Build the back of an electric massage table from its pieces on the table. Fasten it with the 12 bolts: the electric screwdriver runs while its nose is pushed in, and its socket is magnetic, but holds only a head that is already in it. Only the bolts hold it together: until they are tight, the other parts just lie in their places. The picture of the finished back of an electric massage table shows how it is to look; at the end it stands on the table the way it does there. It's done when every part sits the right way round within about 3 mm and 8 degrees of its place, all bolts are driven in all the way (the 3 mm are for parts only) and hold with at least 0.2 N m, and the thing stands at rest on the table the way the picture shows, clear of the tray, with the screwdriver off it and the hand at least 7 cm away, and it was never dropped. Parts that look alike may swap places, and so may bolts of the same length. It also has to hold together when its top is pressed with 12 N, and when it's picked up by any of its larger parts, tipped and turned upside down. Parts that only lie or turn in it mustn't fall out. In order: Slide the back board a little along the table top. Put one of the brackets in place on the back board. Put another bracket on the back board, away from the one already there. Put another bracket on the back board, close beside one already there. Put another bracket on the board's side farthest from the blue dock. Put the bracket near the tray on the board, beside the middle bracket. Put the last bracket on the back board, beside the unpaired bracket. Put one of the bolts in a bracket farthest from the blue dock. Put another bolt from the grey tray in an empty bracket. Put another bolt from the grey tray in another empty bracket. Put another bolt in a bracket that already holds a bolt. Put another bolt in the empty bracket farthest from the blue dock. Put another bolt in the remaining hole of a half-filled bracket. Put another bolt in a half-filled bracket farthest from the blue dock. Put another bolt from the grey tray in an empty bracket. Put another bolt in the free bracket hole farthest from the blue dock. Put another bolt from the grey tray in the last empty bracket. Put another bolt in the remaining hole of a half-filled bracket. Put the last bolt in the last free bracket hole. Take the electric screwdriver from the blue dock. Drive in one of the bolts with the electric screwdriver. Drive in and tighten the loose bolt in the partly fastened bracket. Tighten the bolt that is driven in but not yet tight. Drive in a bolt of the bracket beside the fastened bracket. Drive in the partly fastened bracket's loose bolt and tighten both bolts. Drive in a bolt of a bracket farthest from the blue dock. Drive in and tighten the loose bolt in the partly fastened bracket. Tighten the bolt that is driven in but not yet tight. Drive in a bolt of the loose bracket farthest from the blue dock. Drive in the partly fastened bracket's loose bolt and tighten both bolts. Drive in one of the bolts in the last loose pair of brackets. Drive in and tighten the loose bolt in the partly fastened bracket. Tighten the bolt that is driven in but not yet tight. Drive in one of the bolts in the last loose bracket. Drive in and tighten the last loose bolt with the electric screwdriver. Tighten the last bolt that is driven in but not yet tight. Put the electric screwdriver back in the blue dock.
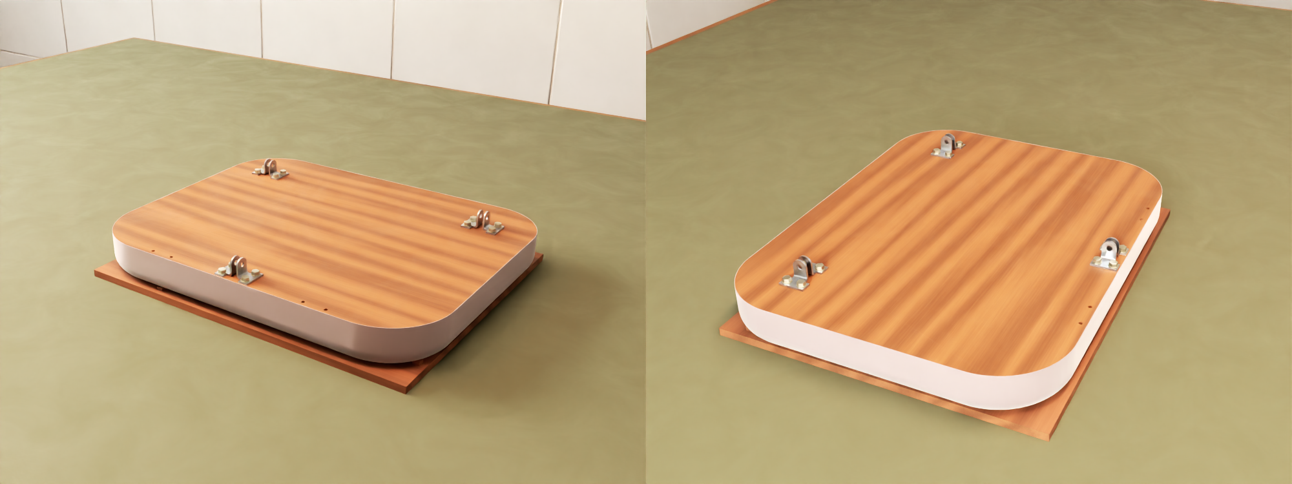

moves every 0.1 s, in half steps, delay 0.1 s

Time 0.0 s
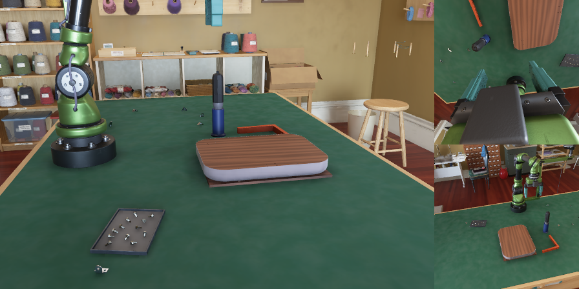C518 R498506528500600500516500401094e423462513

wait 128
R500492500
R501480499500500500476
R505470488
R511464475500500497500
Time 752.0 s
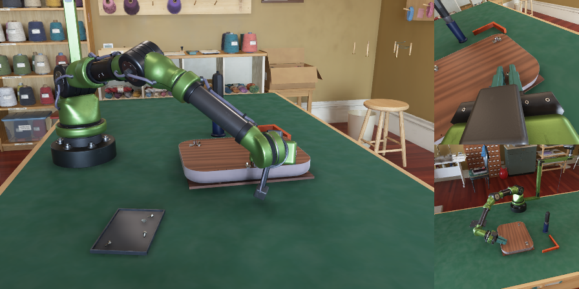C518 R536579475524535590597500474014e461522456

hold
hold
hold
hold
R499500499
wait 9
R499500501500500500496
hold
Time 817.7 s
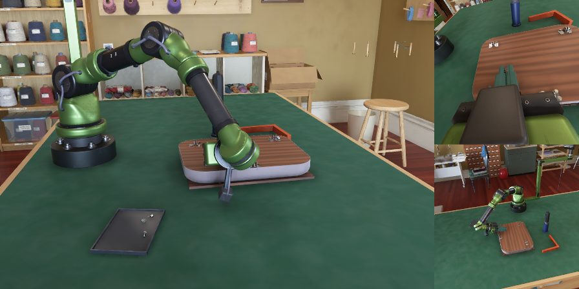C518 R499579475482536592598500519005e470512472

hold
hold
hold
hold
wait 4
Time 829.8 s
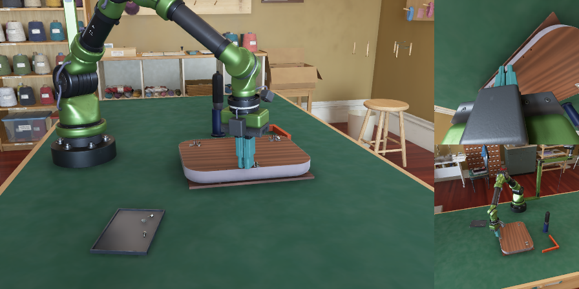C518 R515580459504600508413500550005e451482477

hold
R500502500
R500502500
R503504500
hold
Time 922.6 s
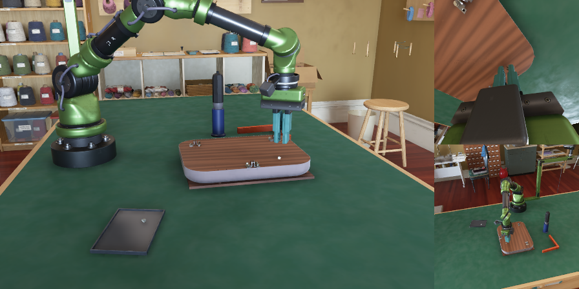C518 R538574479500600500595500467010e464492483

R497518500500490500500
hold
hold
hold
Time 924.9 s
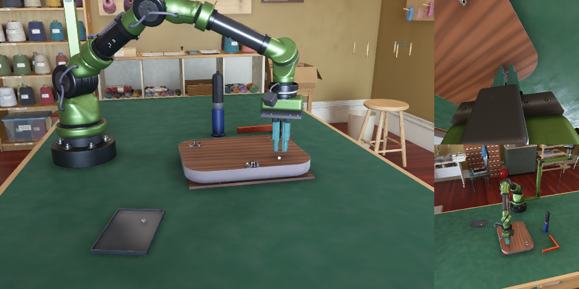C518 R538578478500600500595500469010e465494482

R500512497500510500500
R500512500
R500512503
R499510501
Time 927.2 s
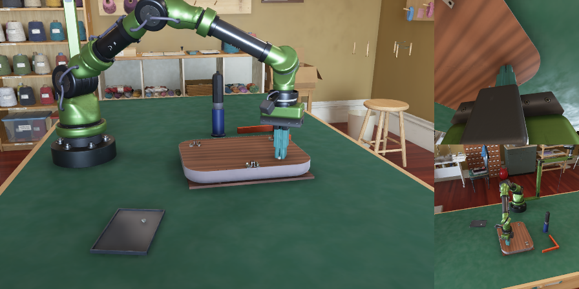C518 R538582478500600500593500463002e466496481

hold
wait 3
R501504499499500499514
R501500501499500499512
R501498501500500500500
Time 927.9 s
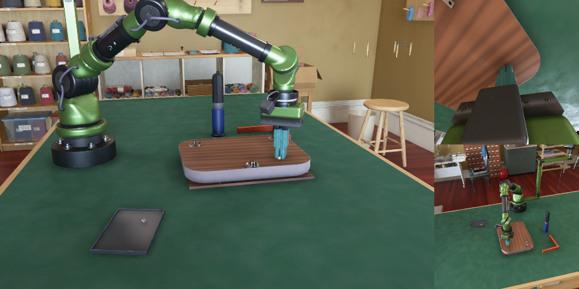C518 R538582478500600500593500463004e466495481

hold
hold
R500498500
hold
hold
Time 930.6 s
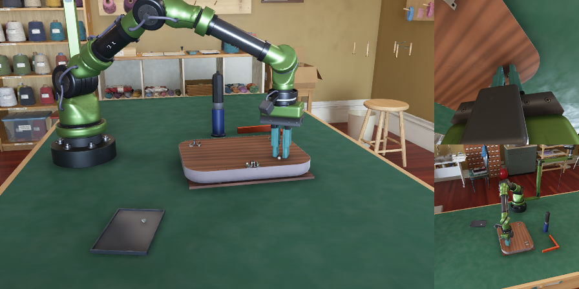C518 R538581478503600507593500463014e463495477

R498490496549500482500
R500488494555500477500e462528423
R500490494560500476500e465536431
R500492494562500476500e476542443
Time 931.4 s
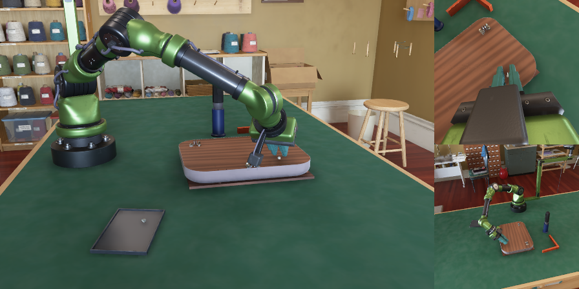C518 R537577476530560574593501463014e453510453

R497502497533500487500e505540486
R498504496528500490500
R500506497518500492500e507530495
R501506499508500497500
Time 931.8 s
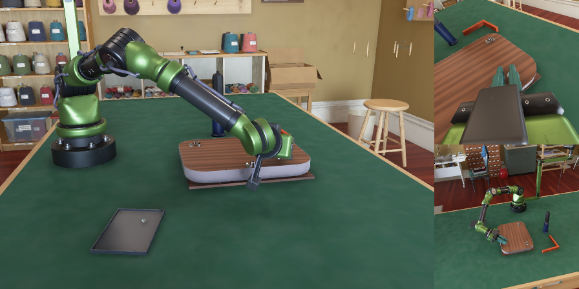C518 R537578475535538586593500462014e454518451

R501506501503500500500
hold
hold
hold
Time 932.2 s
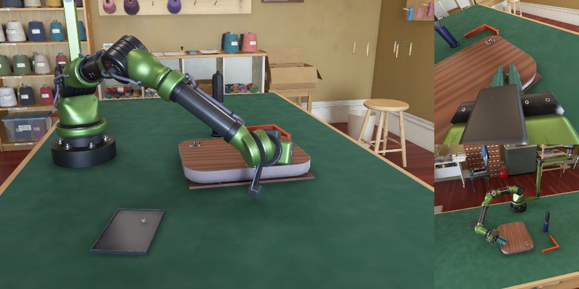C518 R537579475535536587593500463014e454519451

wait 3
Re506496505
R499500499
hold
hold
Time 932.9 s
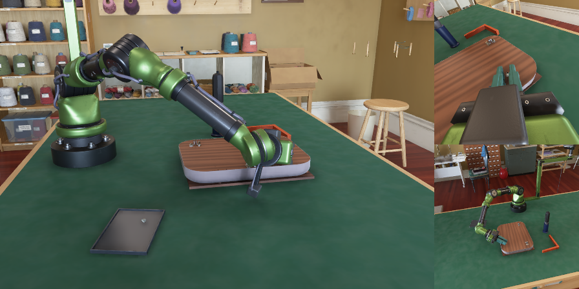C518 R537578475535536587593500463014e455519451

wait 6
R500500500500500500496
hold
hold
hold
hold
R500500500500500500497
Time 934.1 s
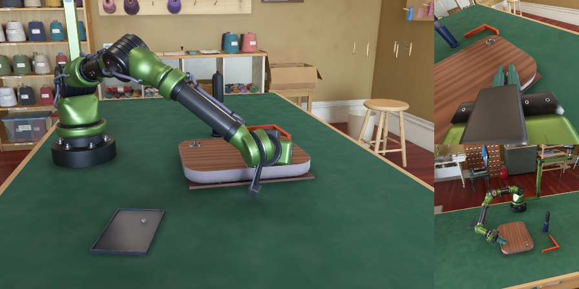C518 R537579475535536587593500463010e455519451

hold
R500500500500500500497
hold
hold
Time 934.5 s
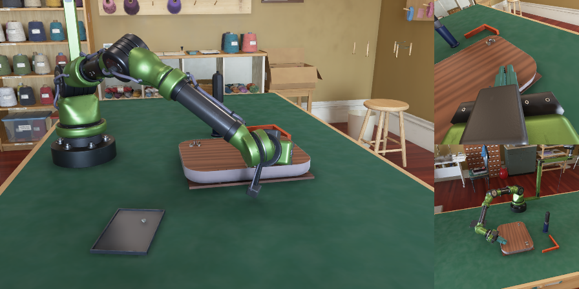C518 R537579475535536587593500463005e455519451

R500500500500500500505
hold
hold
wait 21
R500494500e503492506
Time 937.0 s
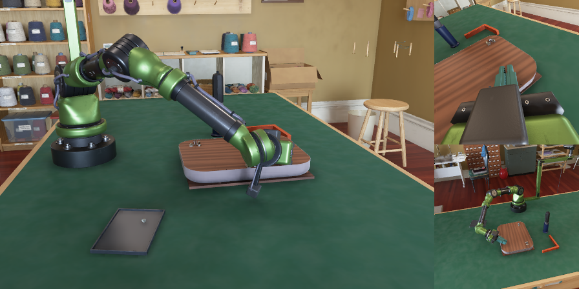C518 R537579475535536587593500463005e455519451

R500486500
R494474503494494500500
R488464508486484504500
R471462520474472508500
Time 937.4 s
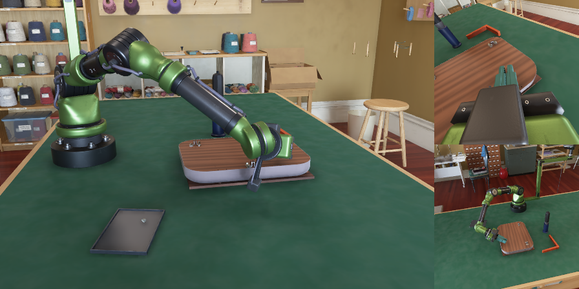C518 R536574475530541586594500467005e455514454

R451462531462462509500
R434468540455456508500
R426478544452454505500e492408566
R423488546452454503500
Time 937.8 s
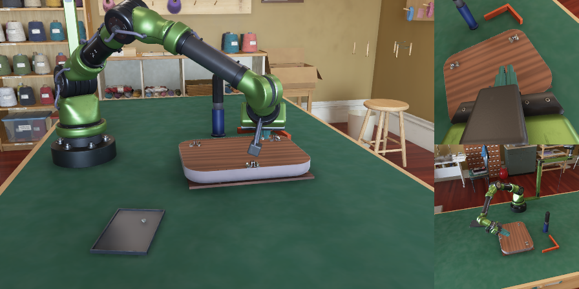C518 R523567483503567574600499497005e455496465

R422494545453454498500
R421498542454454494500
R420500541457456491500
R420502541457456488500
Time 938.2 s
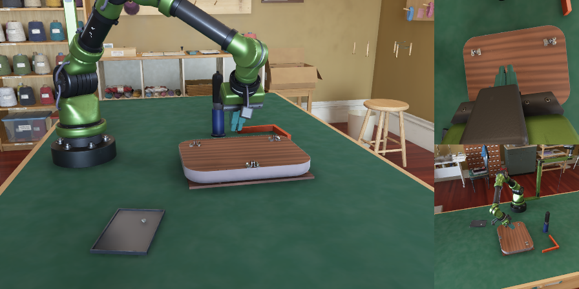C518 R506566493487588546596499529005e447478480

R420504541460458485500
R426506538462458482500
R432512533465460479500
R439516531471464479500
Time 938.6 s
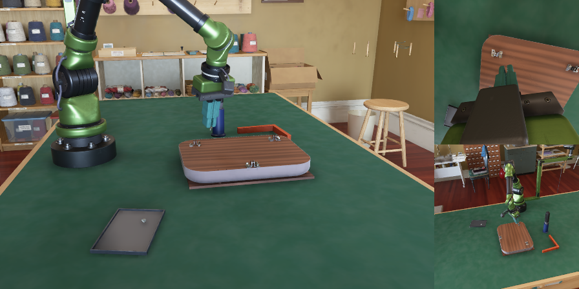C518 R490568501490598515582500557005e433466495

R446520527473468479500
R457522521479472481500
R467522516484476485500
R479522508488484489500
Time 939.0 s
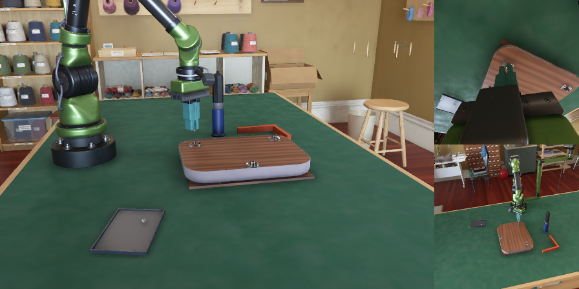C518 R481572505503600497568500573005e422462505

R490522505493492493500
R496516502498496496500
R499508501
hold
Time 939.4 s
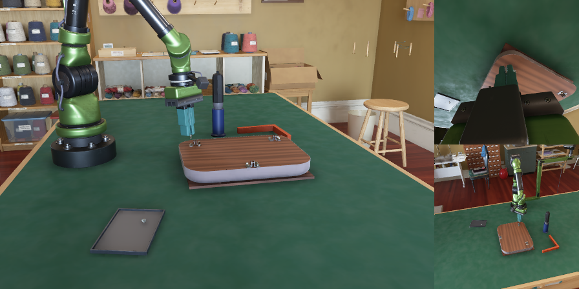C518 R479576506507600495565500576005e422462505

hold
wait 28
R500504500
R500508500
R500510500
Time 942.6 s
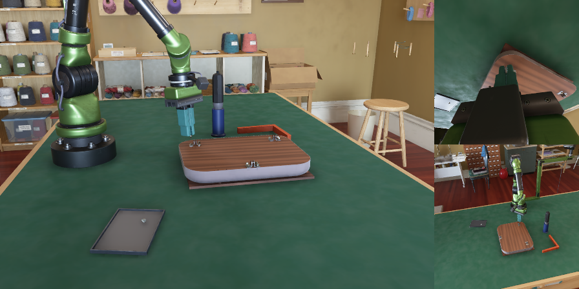C518 R480576506507600495565500576005e423462505

R500510500
R500510500
R500510500
R497508500
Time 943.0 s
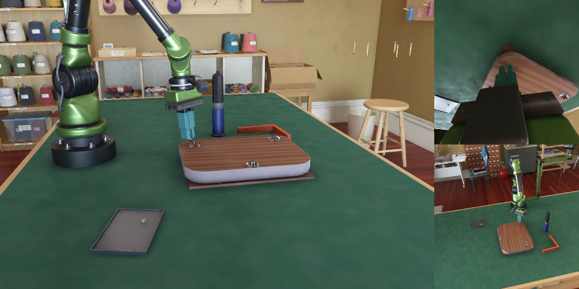C518 R480578506507600495565500576005e425462504

R497506500
hold
R499504501
R497504500
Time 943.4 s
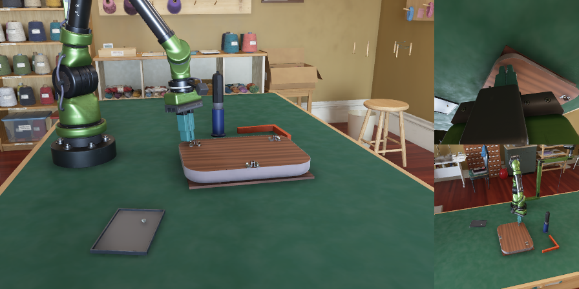C518 R479579506507600495565500576005e426463503

hold
R500502500
R500504500
hold
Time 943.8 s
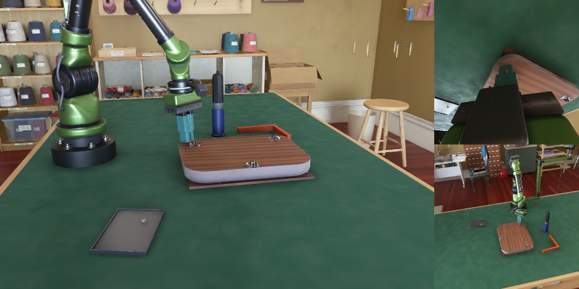C518 R479580506507600495565500576005e426463503

hold
hold
hold
hold
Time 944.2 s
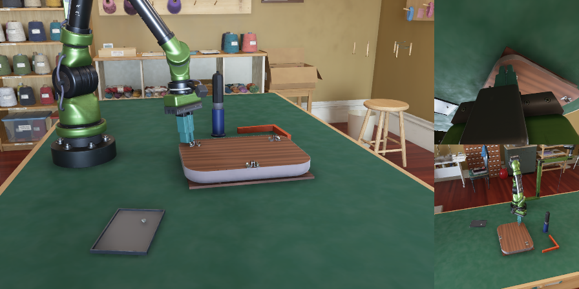C518 R479581506507600495565500576005e426463503

hold
hold
hold
hold
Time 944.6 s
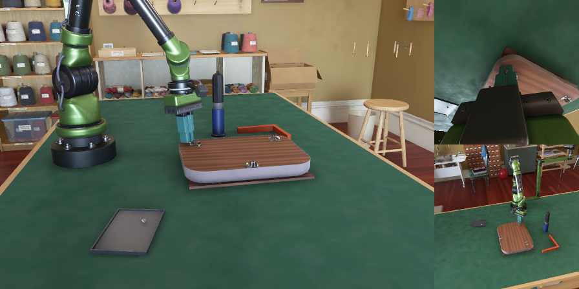C518 R479580506507600495565500576005e426463503

hold
R501500499
R501502501
hold
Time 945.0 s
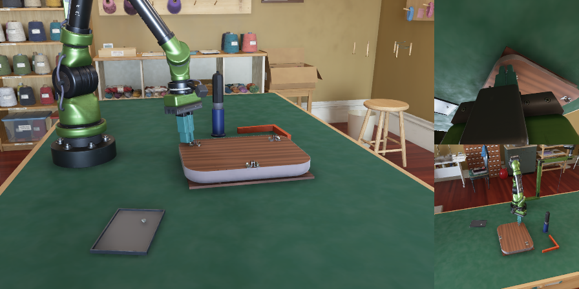C518 R479580506507600495565500576005e427463503

R500502500
R500504497
R499504499
R497504500
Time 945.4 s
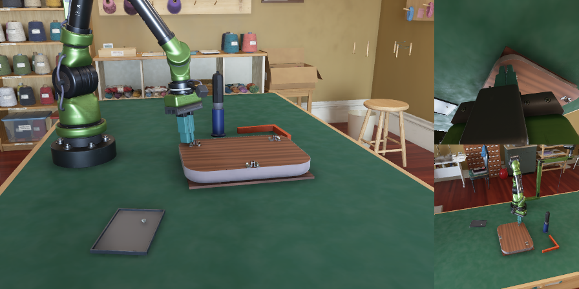C518 R479581506507600495565500576005e427463503

hold
hold
hold
hold
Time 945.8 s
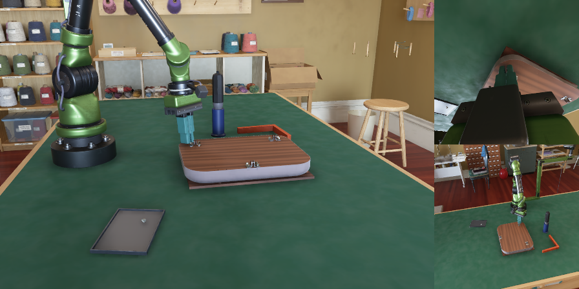C518 R479581506507600495565499576005e427463503

hold
hold
hold
hold
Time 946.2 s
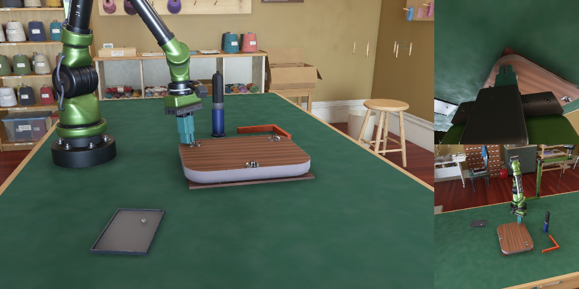C518 R479581506507600495565499576005e427463503

R499502499499500501509
hold
R500500500
hold
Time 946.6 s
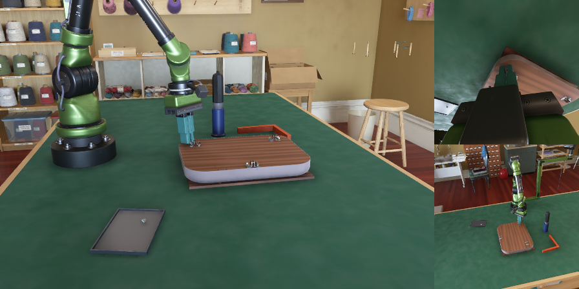C518 R479581506507600494564500576005e427463503

hold
hold
hold
hold
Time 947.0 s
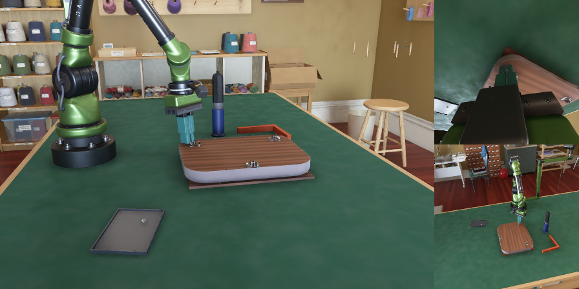C518 R479581506507600494565500576005e427463503

hold
hold
hold
hold
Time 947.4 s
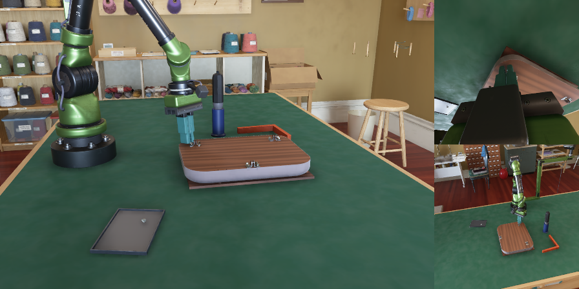C518 R479581506507600494565500576005e427463503

hold
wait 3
R500500500500500500515
R500500500500500500506
hold
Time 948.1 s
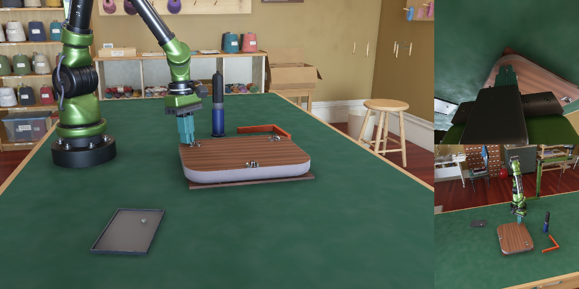C518 R479581506507600494565500576006e427463503

hold
R500500500500500500497
hold
hold
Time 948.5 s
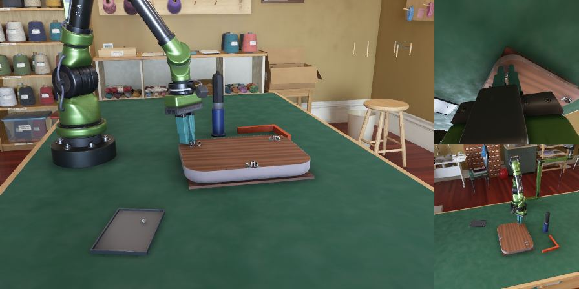C518 R479581506507600494565500576011e427463503

hold
R500500500500500500497
hold
hold
R500500500500500500496
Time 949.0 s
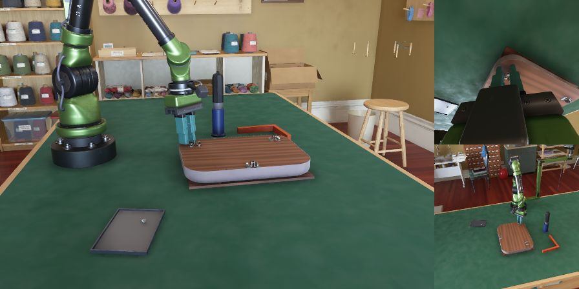C518 R479581506507600494565500576014e427463503

hold
R500500500500500500497
hold
hold
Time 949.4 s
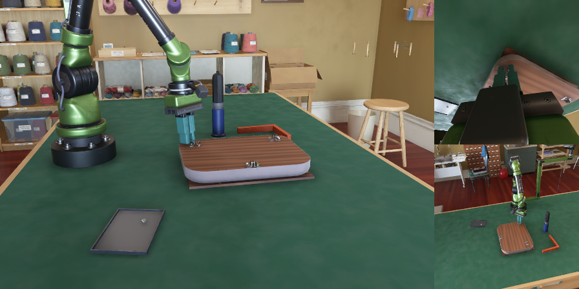C518 R479581506507600494565500576010e427463503

hold
hold
hold
R500500500500500500504
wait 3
R500500500500500500497
hold
hold
R500500500500500500509
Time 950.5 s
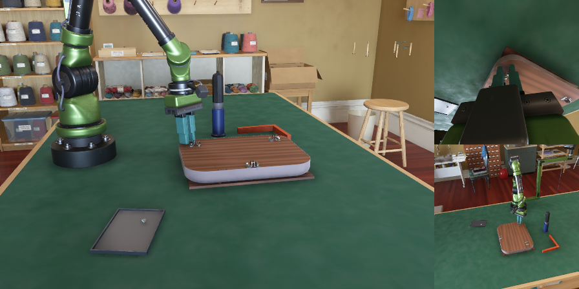C518 R479581506507600494565500576014e427463503

hold
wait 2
R500500500500500500497
hold
hold
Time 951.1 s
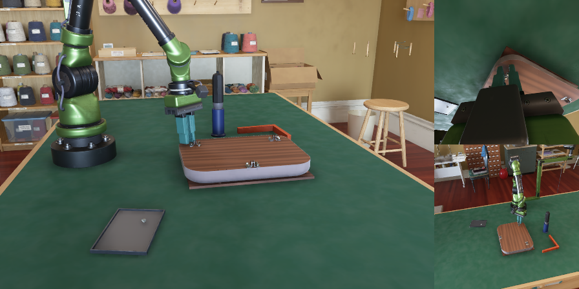C518 R479581506507600494565500576010e427463503

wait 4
R500500500500500500504
hold
hold
hold
R500500500500500500497
